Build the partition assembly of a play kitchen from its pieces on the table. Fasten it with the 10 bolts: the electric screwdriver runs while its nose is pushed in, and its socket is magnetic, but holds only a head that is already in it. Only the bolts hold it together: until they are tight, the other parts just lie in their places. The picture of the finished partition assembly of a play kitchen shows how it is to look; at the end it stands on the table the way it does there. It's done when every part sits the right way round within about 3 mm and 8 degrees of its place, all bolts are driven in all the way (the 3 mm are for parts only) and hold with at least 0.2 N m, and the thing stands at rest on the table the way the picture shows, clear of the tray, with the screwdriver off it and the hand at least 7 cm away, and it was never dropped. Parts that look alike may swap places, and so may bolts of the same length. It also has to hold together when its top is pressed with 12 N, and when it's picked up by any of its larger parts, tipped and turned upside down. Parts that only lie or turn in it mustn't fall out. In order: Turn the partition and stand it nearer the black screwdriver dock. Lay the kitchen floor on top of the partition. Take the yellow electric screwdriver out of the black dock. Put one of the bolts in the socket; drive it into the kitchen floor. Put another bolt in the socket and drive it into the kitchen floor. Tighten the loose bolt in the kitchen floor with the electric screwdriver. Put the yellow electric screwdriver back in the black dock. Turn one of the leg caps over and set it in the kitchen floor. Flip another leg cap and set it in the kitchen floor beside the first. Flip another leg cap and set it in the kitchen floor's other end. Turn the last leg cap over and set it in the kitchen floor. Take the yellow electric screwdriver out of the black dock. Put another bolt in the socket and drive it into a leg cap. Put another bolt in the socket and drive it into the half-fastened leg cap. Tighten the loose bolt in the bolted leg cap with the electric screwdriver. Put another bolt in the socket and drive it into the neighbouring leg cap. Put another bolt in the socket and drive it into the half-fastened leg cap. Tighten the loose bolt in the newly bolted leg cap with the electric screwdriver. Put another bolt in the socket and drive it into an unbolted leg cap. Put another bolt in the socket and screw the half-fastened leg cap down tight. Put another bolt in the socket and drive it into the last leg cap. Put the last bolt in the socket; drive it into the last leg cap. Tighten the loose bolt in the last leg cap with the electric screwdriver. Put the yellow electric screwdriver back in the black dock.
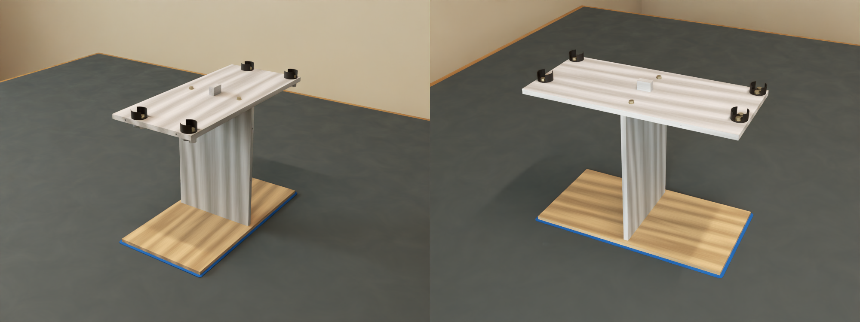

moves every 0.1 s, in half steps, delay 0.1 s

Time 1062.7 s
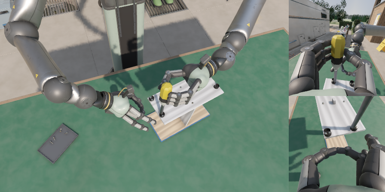C561 R501670333578561514527487405000t500492628i523577645m500504630r477578645e398624379 L519630327418498443443501582027t500524645i523479646m500480646r477480647e611606435

hold
hold
hold
hold
hold
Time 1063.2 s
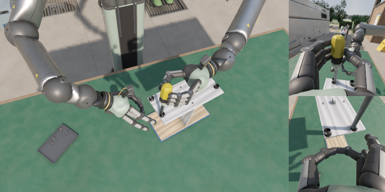C561 R501670333578561514527487405000t500492628i523577645m500504630r477578645e398624379 L520630326418498443443501582027t500524645i523479646m500480646r477480647e611606435

L498506504
hold
hold
hold
hold
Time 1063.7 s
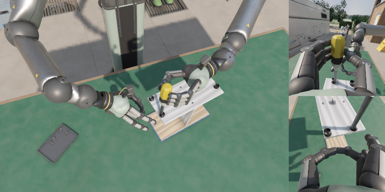C561 R501670333578561514527487405000t500492628i523577645m500504630r477578645e398624379 L519630326418498443443501582027t500524645i523479646m500480646r477480647e611607435

hold
hold
hold
hold
hold
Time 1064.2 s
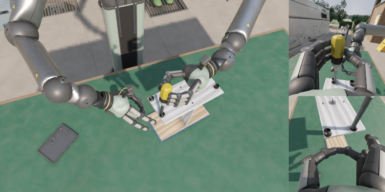C561 R501670333578561514527487405000t500492628i523577645m500504630r477578645e398624379 L519630326418498443443501582027t500524645i523479646m500480646r477480647e611607435

hold
hold
hold
hold
Li500513496
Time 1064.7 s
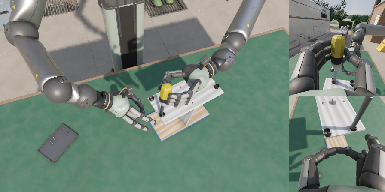C561 R501670333578561514527487405000t500492628i523577645m500504630r477578645e398624379 L519630326418498443443501582027t500524645i523479646m500480646r477480647e611607435

hold
hold
hold
hold
hold
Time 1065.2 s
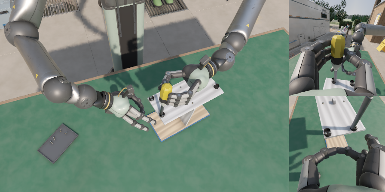C561 R501670333578561514527487405000t500492628i523577645m500504630r477578645e398624379 L519630326418498443443501582027t500524645i523479646m500480646r477480647e611607435

hold
hold
hold
L500506504
L500510504
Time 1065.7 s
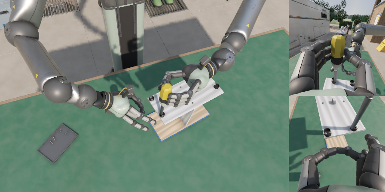C561 R501670333578561514527487405000t500492628i523577645m500504630r477578645e398624379 L519630326418498443443501582027t500524645i523479646m500480646r477480647e611607435

hold
L499508502
hold
hold
hold
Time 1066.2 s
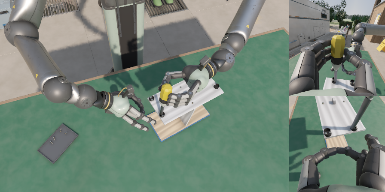C561 R501670333578561514527487405000t500492628i523577645m500504630r477578645e398624379 L520631326418498443443501582027t500524645i523479646m500480646r477480647e611607435

hold
L498508504
hold
hold
hold
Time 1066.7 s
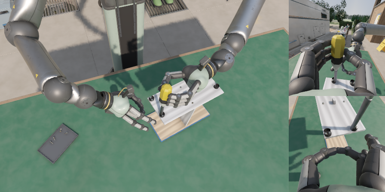C561 R501670333578561514527487405000t500492628i523577645m500504630r477578645e398624379 L519631326418498443443501582027t500524645i523479646m500480646r477480647e610607435

hold
Lt500474489m500512496
Li500510497m500510497r500512496
Li500512496r500513495
Lm500512496r500514495
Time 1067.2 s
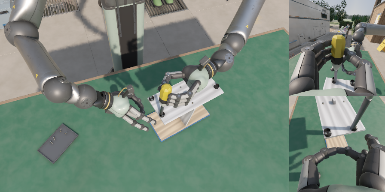C561 R501670333578561514527487405000t500492628i523577645m500504630r477578645e398624379 L519631326418498443443501582027t500525645i523480646m500480646r477481646e610607435

Lt500475490
hold
hold
hold
hold
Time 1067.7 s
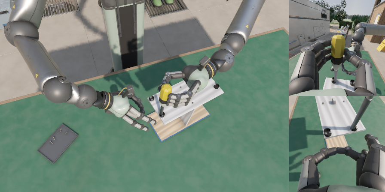C561 R501670333578561514527487405000t500492628i523577645m500504630r477578645e398624379 L519631326418498443443501582027t500524645i523480646m500480646r477480647e610607435

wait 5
L498504505499502497500
L494498513493500495500
L490498524486500492500
L482502536478500486500
L480504541470500483500
L477508542469500482500
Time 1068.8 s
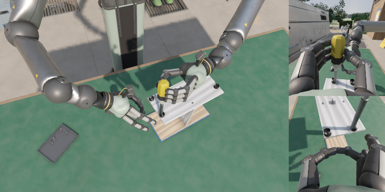C561 R501670333578561514527487405000t500492628i523577645m500504630r477578645e398624379 L517631332418497444444517581027t500524645i523480646m500480646r477480647e612607438

L477512542469502482500e504500506
L479514539469502482500
L485508530476500485500
L493500516
L503490499502500501500
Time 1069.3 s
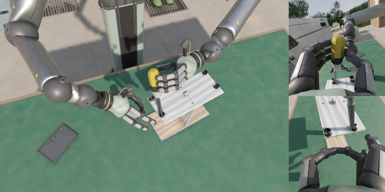C561 R501670333578561514527487405000t500492628i523577645m500504630r477578645e398624379 L512633340417496445449543574027t500524645i523480646m500480646r477480647e613607440

L511480481515500511500
L518474469524500515500
L523476462530500517500
L525484458530500517500e494490480
L525490458528500516500
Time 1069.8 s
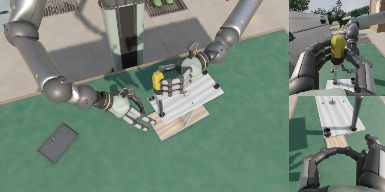C561 R501670333578561514527487405000t500492628i523577645m500504630r477578645e398624379 L515630334417497444445526579027t500524645i523480646m500480646r477480647e613606438

L522492464524500515500
L516494474521500511500
L512494483514500508500
L505496493
hold
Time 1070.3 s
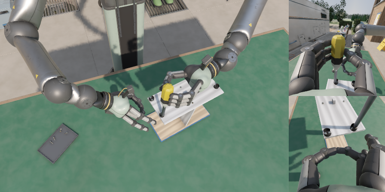C561 R501670333578561514527487405000t500492628i523577645m500504630r477578645e398624379 L521629325417499444444502583027t500524645i523480646m500480646r477480647e611605434

L499500502
L499502502
L501504503
L501502503
hold
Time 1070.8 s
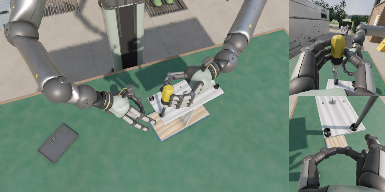C561 R501670333578561514527487405000t500492628i523577645m500504630r477578645e398624379 L521629324417498444444501583027t500524645i523480646m500480646r477480647e611606434

hold
hold
hold
hold
hold
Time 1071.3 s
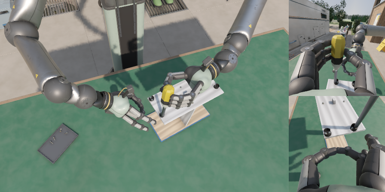C561 R501670333578561514527487405000t500492628i523577645m500504630r477578645e398624379 L521629324417498444444501583027t500524645i523480646m500480646r477480647e610606434

hold
hold
hold
hold
hold
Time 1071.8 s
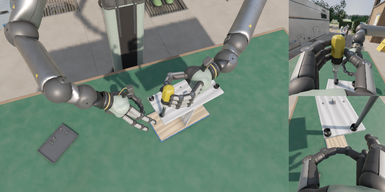C561 R501670333578561514527487405000t500492628i523577645m500504630r477578645e398624379 L521629324417498444444501583027t500524645i523480646m500480646r477480647e610606434

hold
hold
hold
hold
hold
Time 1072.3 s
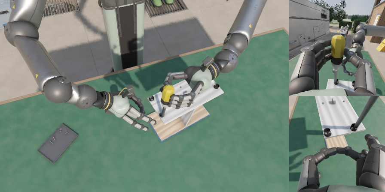C561 R501670333578561514527487405000t500492628i523577645m500504630r477578645e398624379 L521629324417498444444501583027t500524645i523480646m500480646r477480647e610606434

hold
hold
hold
hold
hold
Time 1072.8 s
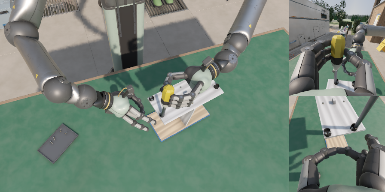C561 R501670333578561514527487405000t500492628i523577645m500504630r477578645e398624379 L521629324417498444444501583027t500524645i523480646m500480646r477480647e610606434

hold
Lt500475489r500513496
hold
hold
Lt500475490i500514495
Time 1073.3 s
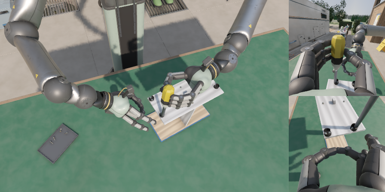C561 R501670333578561514527487405000t500492628i523577645m500504630r477578645e398624379 L521629324417498444444501583027t500524645i523479646m500480646r477480647e610606434

Lr500514495
hold
L499496502
L499490502
hold
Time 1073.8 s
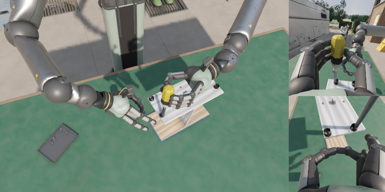C561 R501670333578561514527487405000t500492628i523577645m500504630r477578645e398624379 L521629324417498444444501583027t500524644i523479646m500480646r477480647e611606434

L501492503500500500500
L501498503
L499500502
L498504504
L501504503
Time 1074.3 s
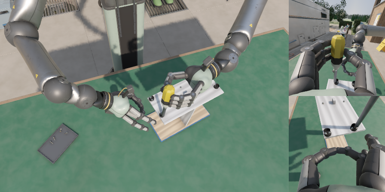C561 R501670333578561514527487405000t500492628i523577645m500504630r477578645e398624379 L521629324417499444444501583027t500524644i523479646m500480646r477480647e611606434

L501504503
hold
hold
hold
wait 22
L500498504
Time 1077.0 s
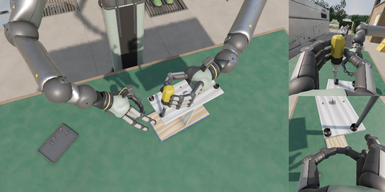C561 R501670333578561514527487405000t500492628i523577645m500504630r477578645e398624379 L521629324417498444444501583027t500524644i523479646m500480646r477480647e610606434

L500494504
L501492503
hold
L499496502
L498500504
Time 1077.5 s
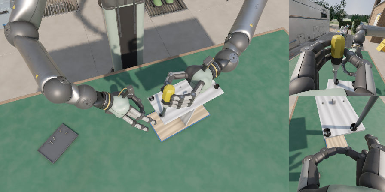C561 R501670333578561514527487405000t500492628i523577645m500504630r477578645e398624379 L521629324417499444444501583027t500524644i523479646m500480646r477480647e611606434

L498502504
L500504504
L501504503
hold
hold
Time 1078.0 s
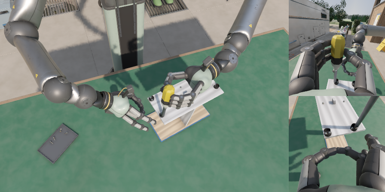C561 R501670333578561514527487405000t500492628i523577645m500504630r477578645e398624379 L521629324417498444444501583027t500524644i523479646m500480646r477480647e610606434

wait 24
L498500504
L498494504
L501492503
L499494502
L498496504
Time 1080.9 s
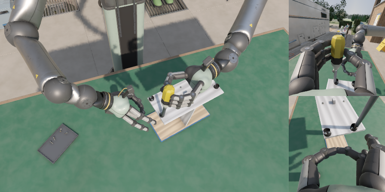C561 R501670333578561514527487405000t500492628i523577645m500504630r477578645e398624379 L521629324417499444444501583027t500524644i523479646m500480646r477480647e611606434

L498500504
L501502503
L499504502
hold
Lr500514496
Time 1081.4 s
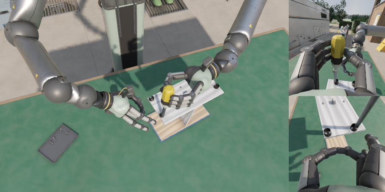C561 R501670333578561514527487405000t500492628i523577645m500504630r477578645e398624379 L520629324417498444444501583027t500524644i523479646m500480646r477480647e610606434

hold
hold
hold
hold
hold
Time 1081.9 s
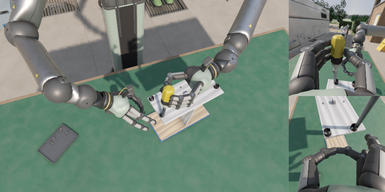C561 R501670333578561514527487405000t500492628i523577645m500504630r477578645e398624379 L520629324417499444444501583027t500524644i523479646m500479646r477480647e610606434

hold
hold
hold
hold
hold
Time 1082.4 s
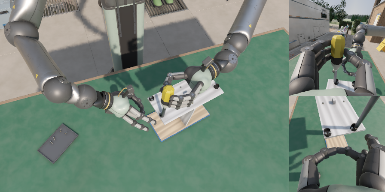C561 R501670333578561514527487405000t500492628i523577645m500504630r477578645e398624379 L520629324417499444444501583027t500524644i523479646m500479646r477480647e610606434

hold
hold
hold
hold
hold
hold
Lr500514495
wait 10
L500496504
L502492505e503492497
hold
hold
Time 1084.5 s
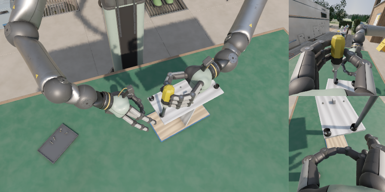C561 R501671333578561514527487405000t500492628i523577645m500504630r477578645e398624379 L521629324417499444444501583027t500524644i523479646m500480646r477480647e611606434

L498496504
L498498504t500476490
L499502502
L499504502
hold
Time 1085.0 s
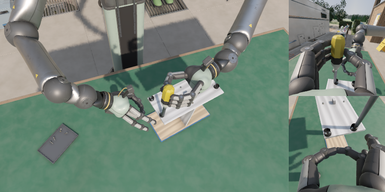C561 R501670333578561514527487405000t500492628i523577645m500504630r477578645e398624379 L521629324417498444444501583027t500524644i523479646m500480646r477480647e611605434

L501504503
hold
hold
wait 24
L501498503
L501494503
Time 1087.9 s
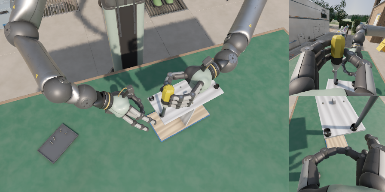C561 R501670333578561514527487405000t500492628i523577645m500504630r477578645e398624379 L521629324417499444444501583027t500524644i523479646m500480646r477480647e611606434

L499492502
hold
L498496504
L500500504
L501502503
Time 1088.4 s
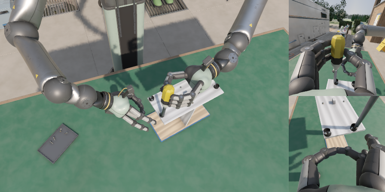C561 R501670333578561514527487405000t500492628i523577645m500504630r477578645e398624379 L521629324417499444444501583027t500524644i523479646m500480646r477480647e611606434

L501502503
L499502502
hold
Li500515494
hold
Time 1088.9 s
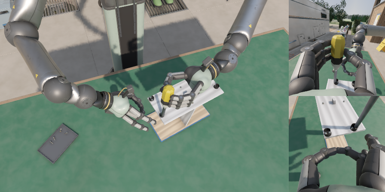C561 R501670333578561514527487405000t500492628i523577645m500504630r477578645e398624379 L521629324417498444444501583027t500524644i523479646m500480646r477480647e611606434

hold
hold
hold
hold
hold
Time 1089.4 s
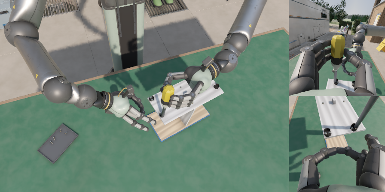C561 R501670333578561514527487405000t500492628i523577645m500504630r477578645e398624379 L521629324417499444444501583027t500524644i523479646m500480646r477480647e611606434

hold
hold
hold
hold
hold
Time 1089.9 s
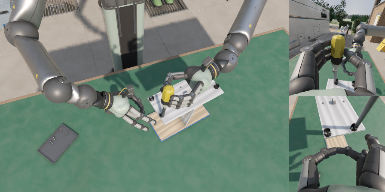C561 R501670333578561514527487405000t500492628i523577645m500504630r477578645e398624379 L521629324417499444444501583027t500524644i523479646m500480646r477480647e611606434

hold
hold
hold
hold
hold
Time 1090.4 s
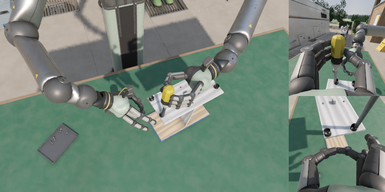C561 R501670333578561514527487405000t500492628i523577645m500504630r477578645e398624379 L521629324417499444444501583027t500524644i523479646m500480646r477480647e611606434

hold
hold
hold
hold
hold
